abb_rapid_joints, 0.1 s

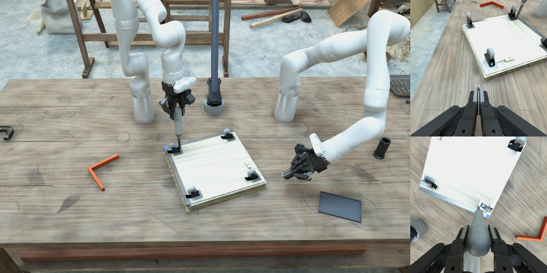R joints 18 4 -19 117 2 56 6, 310 -151 993, 3 3 -100, 68 -73 0, 34. L joints -36 49 -29 100 -29 51 125, 511 253 868, 0 -71 -70, -100 0 1, 1. Camera 1311 -56 1812, -73 1 -69, 1 100 0
T_ROB_R: MoveAbsJ [17.8,4.5,-18.5,117.4,1.5,56.1,6.3], vmax, fine, tool0;
T_ROB_R: g_MoveTo 34.4;
T_ROB_L: MoveAbsJ [-35.9,49.2,-29.2,100.0,-29.0,51.0,124.7], vmax, fine, tool0;
T_ROB_L: g_MoveTo 1.4;

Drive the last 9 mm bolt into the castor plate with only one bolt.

T_ROB_R: MoveAbsJ [17.6,4.1,-18.4,116.7,1.4,57.3,6.6], vmax, fine, tool0;
T_ROB_R: g_MoveTo 24.6;
T_ROB_L: MoveAbsJ [-36.9,51.0,-30.5,100.9,-30.1,49.5,126.8], vmax, fine, tool0;
T_ROB_L: g_MoveTo 0.0;
